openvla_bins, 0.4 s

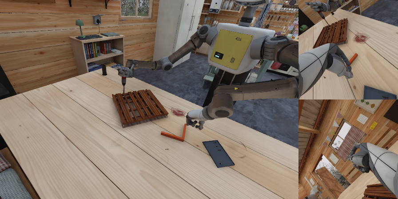R -126 -173 875, 56 34 -76, -78 -9 -62, 0, tips 25 83 120, 26 84 99, 6 43 73, -12 36 67. L 250 149 740, 11 81 58, 73 33 -60, 0, tips 18 -41 122, 19 -60 124, 7 -47 80, -11 -44 71. Base. Camera 605, 9 -82 -57

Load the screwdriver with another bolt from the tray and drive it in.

128 128 128 128 128 128 1 128 128 128 128 128 128 128 128 128 128 128 128 160 150 113 131 181 154 0 128 128 128 128 128 128 128 128 128 128 128 128 128 128 128
